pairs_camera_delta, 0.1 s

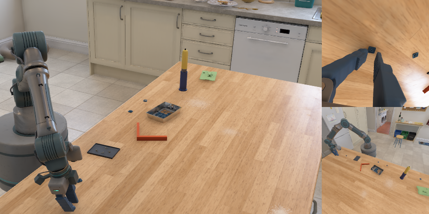R -294 314 1352, 12 78 61, 11 -62 78, 21. Base. Camera 914, 3 -90 -44

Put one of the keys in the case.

position x=+0 y=+5 z=+2 rotation rx=-0.3 ry=-0.4 rz=-0.4 | base forward=+0 left=+0 turn_left=+0.0
